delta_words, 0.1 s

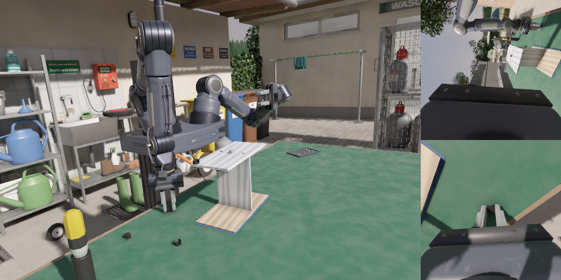R -170 418 849, 0 100 0, -98 0 -19, 19. L 195 101 1115, -61 0 -80, 0 100 0, 32. Base. Camera 436, -2 23 97, 100 7 0

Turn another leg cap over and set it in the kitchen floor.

R right 1 up 3 close 19 L left 1 near 2 tipaway 0
